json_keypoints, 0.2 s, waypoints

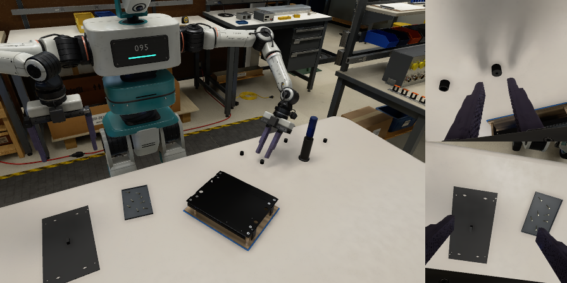R 379 -302 262, 0 0 -100, 0 100 0, 128. L 405 403 51, 16 -50 -85, 96 29 1, 36. Base. Camera 1187 -244 782, -73 38 -57, 45 89 2
{"right": {"points": [379.7, -301.3, 381.6, 379.2, -375.8, 261.9, 379.2, -227.8, 261.4]}, "left": {"points": [385.9, 462.4, 153.0, 432.2, 410.8, 51.1, 378.5, 394.5, 50.3]}, "base": [0.0, 0.0, 0.000]}

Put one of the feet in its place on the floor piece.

{"right": {"points": [380.0, -300.7, 382.3, 379.6, -375.4, 262.6, 379.6, -227.4, 261.9]}, "left": {"points": [375.8, 470.9, 146.9, 431.6, 414.3, 52.8, 380.0, 392.5, 52.0]}, "base": [0.5, 0.0, 0.000]}
